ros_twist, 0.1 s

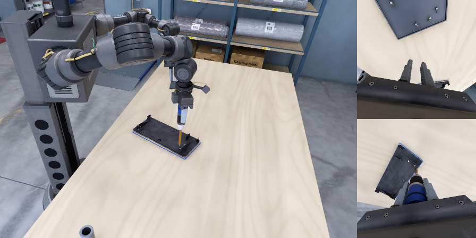R 526 -282 969, 0 0 -100, 17 -99 0, 35. L 538 274 851, 2 -40 -92, 73 -62 29, 22. Base. Camera 402 -1124 1575, 11 80 -59, 99 -9 6

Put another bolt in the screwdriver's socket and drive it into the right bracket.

right_twist: {linear: {x: 0.000, y: 0.000, z: 0.000}, angular: {x: 0.00, y: 0.00, z: 0.00}}
right_gripper: {position: 0.025}
left_twist: {linear: {x: 0.030, y: 0.147, z: -0.012}, angular: {x: 0.59, y: 0.46, z: 1.47}}
left_gripper: {position: 0.025}
cmd_vel: {linear: {x: 0.000, y: 0.000}, angular: {z: 0.00}}
